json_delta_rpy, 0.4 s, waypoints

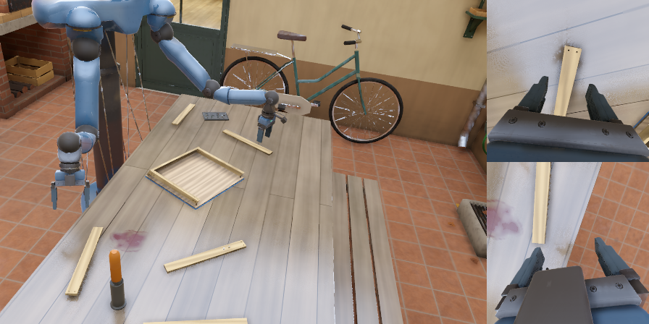R 468 -605 111, 29 -29 -91, -58 -81 7, 94. L 648 390 80, -3 0 -100, 1 -100 0, 68. Base. Camera 1525 -1206 1065, -44 72 -54, 81 58 12

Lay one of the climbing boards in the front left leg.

{"right": {"position": {"x": 0.0, "y": 0.0, "z": -0.1}}, "left": {"position": {"x": 0.2, "y": 0.9, "z": -28.3}, "rotation": {"roll": -0.2, "pitch": 0.5, "yaw": 0.0}}}
